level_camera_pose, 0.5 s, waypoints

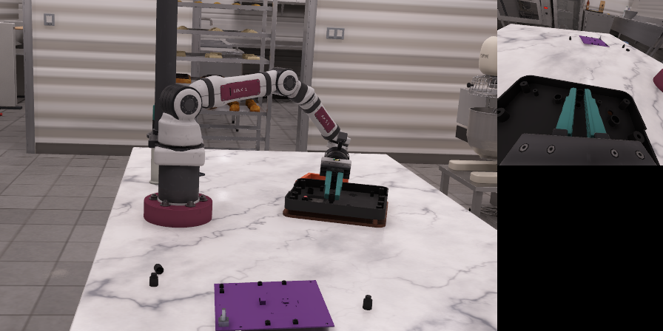R 238 438 1634, -16 39 -90, -99 -4 15, 15. Camera 498, 1 22 97, 100 -5 0
R559610658484539410401496515015

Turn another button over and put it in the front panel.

R559612659484538409401496516009
